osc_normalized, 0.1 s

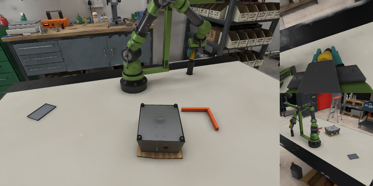R -66 412 140, -50 7 -86, 14 99 0, 34. Camera 825 -128 505, -82 16 -56, 22 97 -4

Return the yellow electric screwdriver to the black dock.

[-0.002, 0.003, -0.017, 0.000, 0.000, 0.000, 1.00]
